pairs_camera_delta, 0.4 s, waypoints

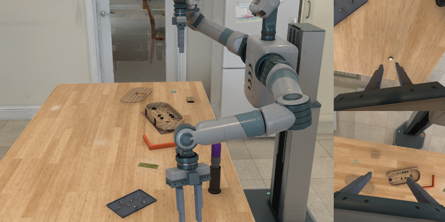R 73 -335 2099, 1 93 36, 3 36 -93, 128. L 73 331 1215, 6 99 15, 92 -12 36, 44. Base. Camera 1562, -1 -93 -36

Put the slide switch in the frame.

R: position x=+0 y=+0 z=+0 rotation rx=-0.1 ry=+0.0 rz=+0.1 | L: position x=-4 y=+7 z=+33 rotation rx=+12.4 ry=-4.0 rz=+2.0 | base forward=+0 left=+0 turn_left=+0.0
